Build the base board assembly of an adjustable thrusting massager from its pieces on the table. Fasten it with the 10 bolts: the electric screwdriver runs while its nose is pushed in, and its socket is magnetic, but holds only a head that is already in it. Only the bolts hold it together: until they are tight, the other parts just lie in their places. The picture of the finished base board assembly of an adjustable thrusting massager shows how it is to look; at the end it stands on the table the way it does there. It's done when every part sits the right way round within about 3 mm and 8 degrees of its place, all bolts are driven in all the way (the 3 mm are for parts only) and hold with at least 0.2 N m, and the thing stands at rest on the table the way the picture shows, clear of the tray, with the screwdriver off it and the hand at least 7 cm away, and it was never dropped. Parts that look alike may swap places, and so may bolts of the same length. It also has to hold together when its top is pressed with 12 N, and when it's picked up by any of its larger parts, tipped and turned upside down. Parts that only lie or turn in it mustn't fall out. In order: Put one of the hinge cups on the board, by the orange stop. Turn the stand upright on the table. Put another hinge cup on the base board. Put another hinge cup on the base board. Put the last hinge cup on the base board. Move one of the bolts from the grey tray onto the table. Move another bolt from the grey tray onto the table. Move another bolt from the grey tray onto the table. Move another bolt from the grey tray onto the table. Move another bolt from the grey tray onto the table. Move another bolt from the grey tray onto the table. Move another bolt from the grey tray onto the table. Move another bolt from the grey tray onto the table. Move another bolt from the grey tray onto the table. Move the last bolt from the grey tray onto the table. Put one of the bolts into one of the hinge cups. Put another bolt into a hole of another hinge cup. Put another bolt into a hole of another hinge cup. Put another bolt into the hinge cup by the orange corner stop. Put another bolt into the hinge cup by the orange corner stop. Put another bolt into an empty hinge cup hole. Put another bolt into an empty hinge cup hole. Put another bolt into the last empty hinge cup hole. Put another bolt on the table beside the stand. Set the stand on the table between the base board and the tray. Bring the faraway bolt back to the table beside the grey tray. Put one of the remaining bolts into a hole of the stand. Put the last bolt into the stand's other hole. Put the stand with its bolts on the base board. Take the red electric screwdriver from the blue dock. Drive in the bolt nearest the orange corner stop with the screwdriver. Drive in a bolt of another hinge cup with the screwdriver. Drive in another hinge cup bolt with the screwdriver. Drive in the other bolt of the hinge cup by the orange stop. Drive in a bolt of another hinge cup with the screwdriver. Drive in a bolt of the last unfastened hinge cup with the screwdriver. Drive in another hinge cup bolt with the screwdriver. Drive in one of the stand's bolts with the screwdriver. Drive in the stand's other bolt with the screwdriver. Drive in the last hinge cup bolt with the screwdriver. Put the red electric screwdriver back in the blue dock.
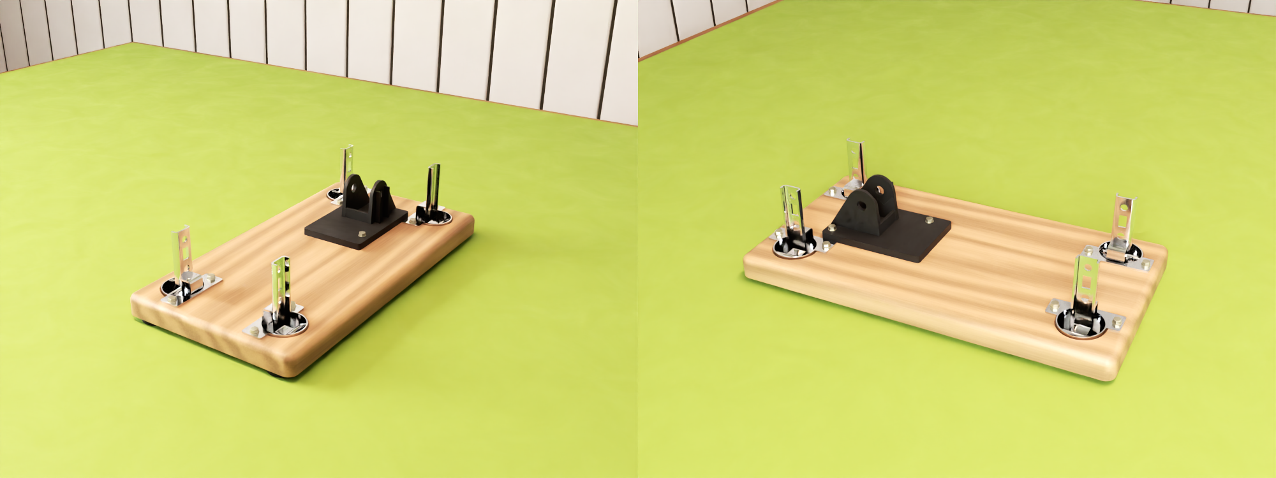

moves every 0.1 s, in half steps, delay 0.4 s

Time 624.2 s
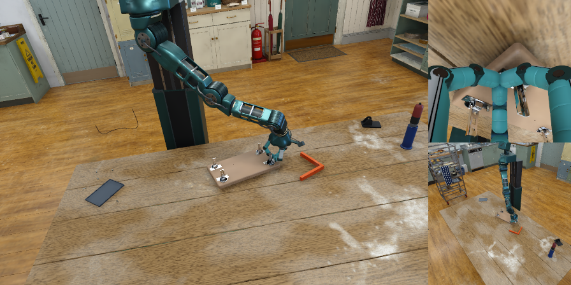C534 R553706516480598505420487441000t500492636i507504636m492504636e494625528

R498500501499500496500
R498500501499500490500
R496500499497500484500
R494500500495500483500
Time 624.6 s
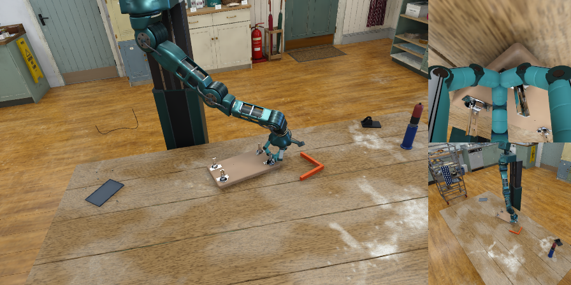C534 R553706516480598505420487441000t500492636i507504636m492504636e494625528

R494500500495500483500
R496500501495500483500
R496500501495500485500
hold
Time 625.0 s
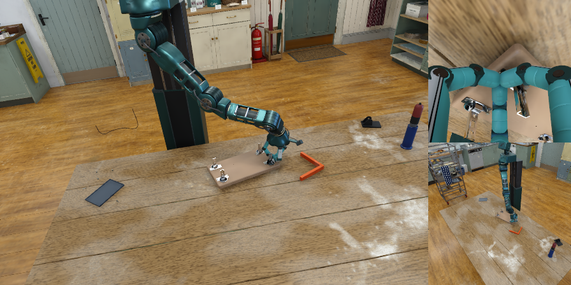C534 R553706516488599503419493441000t500492636i507504636m492504636e488631530

R500502500499500498500
hold
R500504500
R500504500
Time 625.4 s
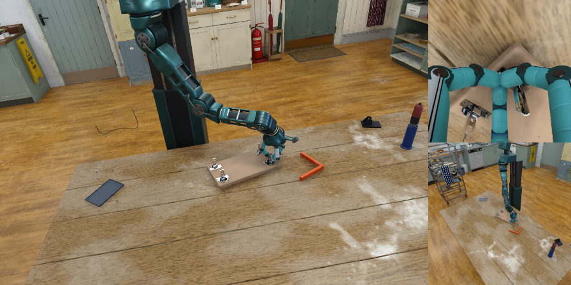C534 R552706516500600500419500442000t500492636i507504636m492504636e479638533

R500504500
R500504500
Rt500501499i499499499
Rt500501500i499500500m501500500
